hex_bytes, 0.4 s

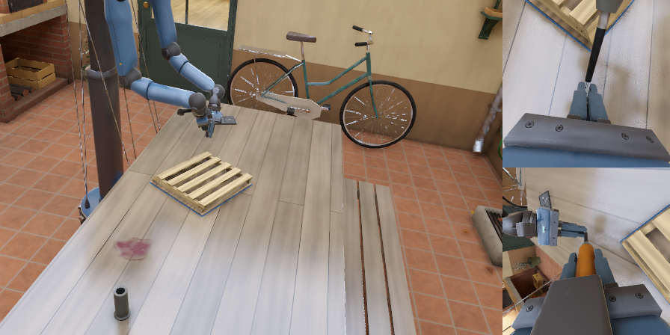R -118 882 1719, 11 77 63, 27 59 -76, 30. L -100 998 1831, -10 82 -56, -99 0 16, 7. Base. Camera 1065, 6 54 84, 99 -12 0

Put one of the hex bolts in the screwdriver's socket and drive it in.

81A8377127F87FF7D9FDB7097AC6E481F791B6DE85800800800
